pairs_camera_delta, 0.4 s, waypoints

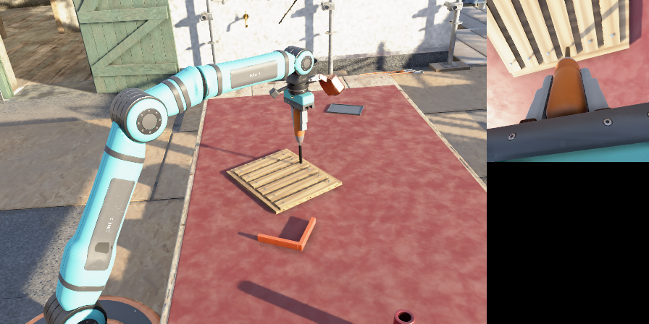R 191 -127 1524, 10 87 49, -49 -39 78, 34. Base. Camera 832, -8 -87 -49

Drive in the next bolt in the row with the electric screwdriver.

position x=+1 y=+4 z=+3 rotation rx=-0.2 ry=+0.0 rz=+0.1 grip=-10 | base forward=+0 left=+0 turn_left=+0.0
